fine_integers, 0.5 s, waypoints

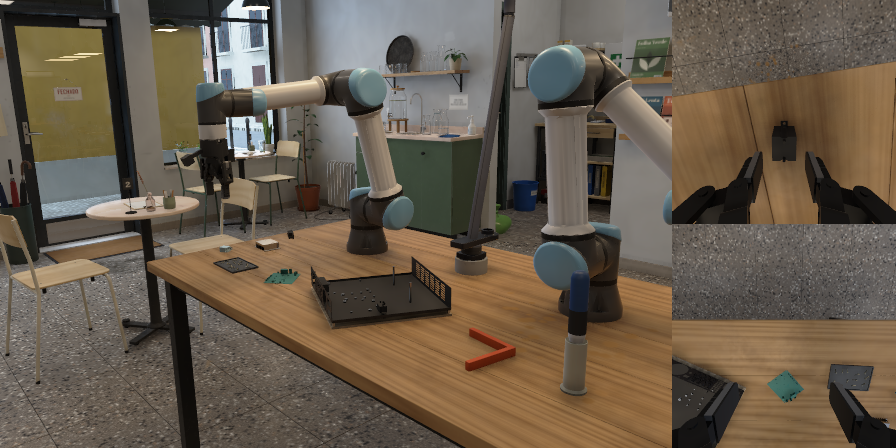R 673 -354 300, 0 0 -100, 0 -100 0, 85. L 164 780 74, 0 0 -100, 99 -15 0, 43. Camera 1423 1109 567, -61 -76 -22, -78 63 -3
67270,-35360,30036,-31405,0,-24,8522,16378,77962,7427,23823,20455,-74,4333

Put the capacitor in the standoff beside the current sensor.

67270,-35357,30041,-31407,0,-24,8524,16410,78029,6817,23843,20452,-36,4621
